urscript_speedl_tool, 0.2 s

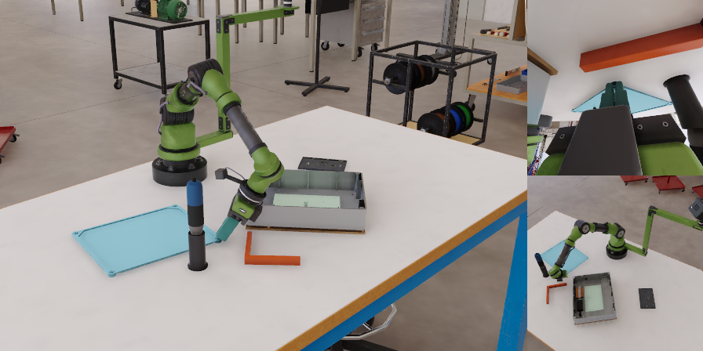R -99 778 1467, -52 85 7, -10 2 -99, 6. Camera 803, 0 39 92, 100 0 0

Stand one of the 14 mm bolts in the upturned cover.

speedl(in_tool([0.004, 0.000, 0.011, 0.00, 0.00, 0.00]), a=5)
rq_move(241)
